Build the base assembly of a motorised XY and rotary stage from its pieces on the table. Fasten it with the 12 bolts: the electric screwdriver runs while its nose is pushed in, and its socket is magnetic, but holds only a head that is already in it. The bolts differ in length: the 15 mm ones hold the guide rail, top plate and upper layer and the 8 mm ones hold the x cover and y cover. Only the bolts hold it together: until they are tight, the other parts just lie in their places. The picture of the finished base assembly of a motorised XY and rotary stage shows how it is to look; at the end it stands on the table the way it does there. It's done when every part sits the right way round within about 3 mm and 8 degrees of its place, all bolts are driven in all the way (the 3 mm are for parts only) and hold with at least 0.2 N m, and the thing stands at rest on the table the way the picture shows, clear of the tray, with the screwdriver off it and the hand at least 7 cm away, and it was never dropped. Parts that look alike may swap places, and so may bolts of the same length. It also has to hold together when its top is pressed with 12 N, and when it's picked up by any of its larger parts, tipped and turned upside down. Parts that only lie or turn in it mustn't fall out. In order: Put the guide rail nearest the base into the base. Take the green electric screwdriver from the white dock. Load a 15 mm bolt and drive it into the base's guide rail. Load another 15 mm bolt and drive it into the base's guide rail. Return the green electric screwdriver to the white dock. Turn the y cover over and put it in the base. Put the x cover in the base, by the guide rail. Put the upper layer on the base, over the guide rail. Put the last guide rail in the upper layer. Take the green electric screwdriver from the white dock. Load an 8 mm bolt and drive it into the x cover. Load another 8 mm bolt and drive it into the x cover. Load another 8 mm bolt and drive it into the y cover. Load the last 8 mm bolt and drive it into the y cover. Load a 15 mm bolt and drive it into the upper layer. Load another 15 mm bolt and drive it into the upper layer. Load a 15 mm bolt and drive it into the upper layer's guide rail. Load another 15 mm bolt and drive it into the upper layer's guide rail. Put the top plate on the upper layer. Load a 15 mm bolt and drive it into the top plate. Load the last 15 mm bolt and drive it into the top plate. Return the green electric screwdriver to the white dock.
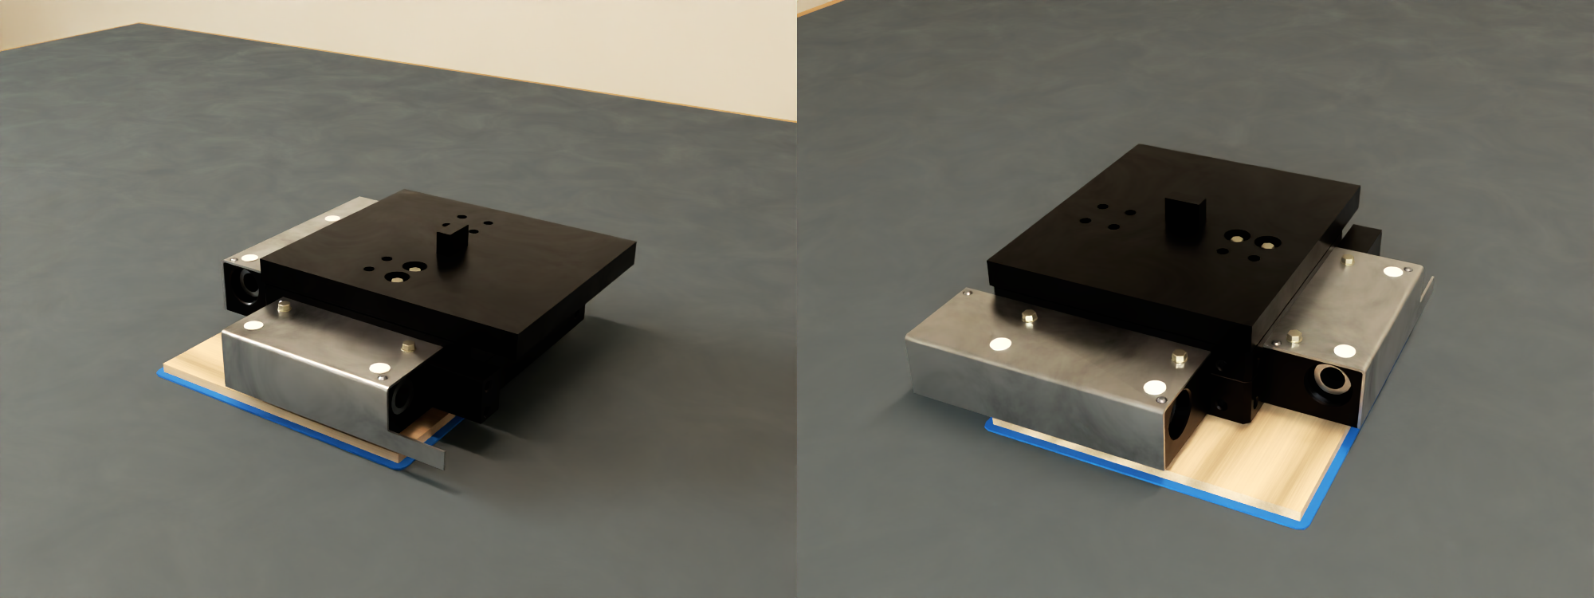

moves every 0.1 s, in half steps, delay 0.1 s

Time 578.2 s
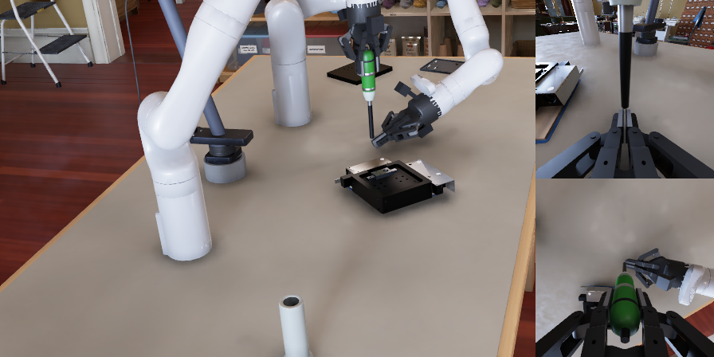C526 R539662700500600500583500555031e499563635 L543708701413538468466500594003e595620776

R502500499500444500500
R502500499500458500500
R502500499500492500500
R500500500500516500500
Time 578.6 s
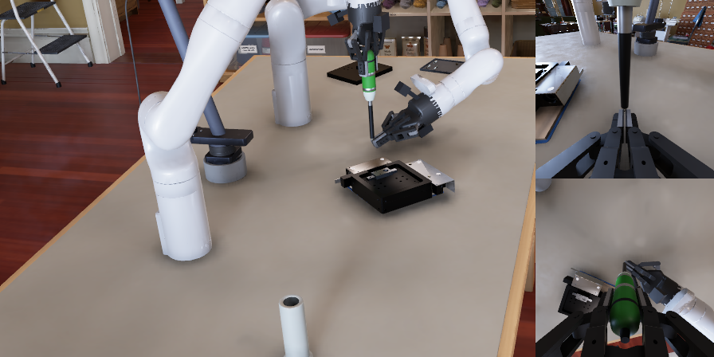C526 R540662699499600500561500579031e501564634 L543708701413538468466500594002e595620776

hold
hold
hold
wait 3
R500500500500484500500
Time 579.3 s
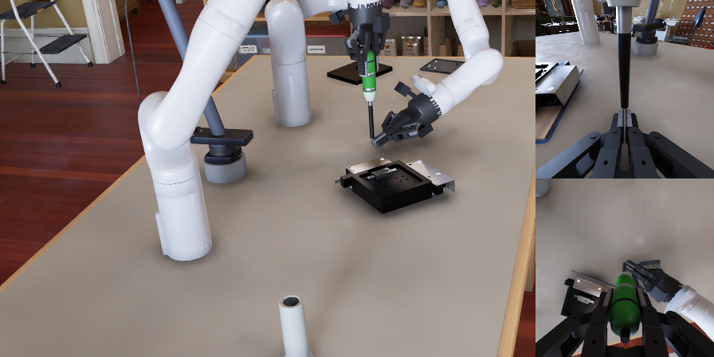C526 R540662700499600500567501574031e500564634 L543708701413538468466500594002e595620776

R501500502499460498500
R501500502500446500500
R503500501500444500500
R502500499500444500500
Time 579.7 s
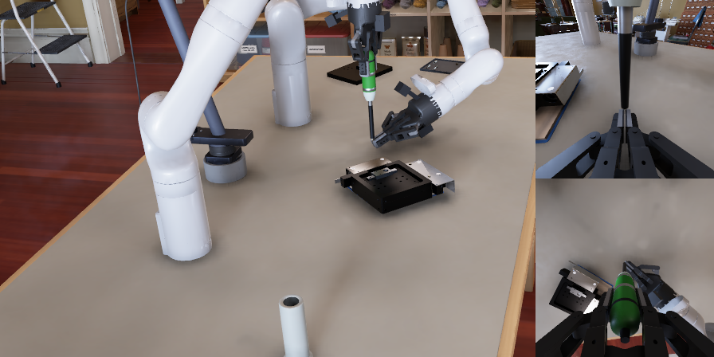C526 R540662700500600499548501588031e502565634 L543708701413538468466500594002e596620776

R501500502500448500500
R500500500499474498500
R500500500500508500500
R499498498500518500500
